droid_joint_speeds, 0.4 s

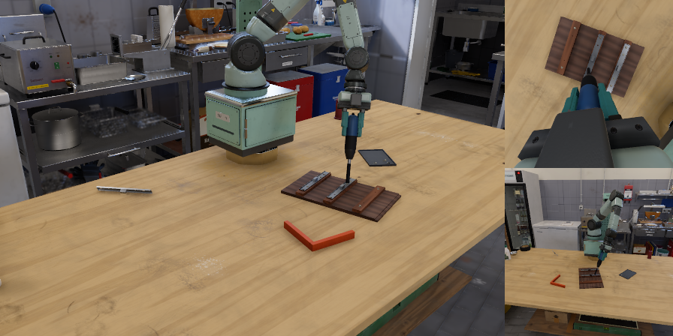R joints -59 38 -36 128 -3 16 78, 380 76 170, 24 -31 -92, -72 -69 4, 35. Camera 1220 -1065 647, -69 60 -40, 66 75 0

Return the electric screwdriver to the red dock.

[0.12, -0.15, 0.15, 0.00, -0.48, 0.10, 0.42, 1.00]
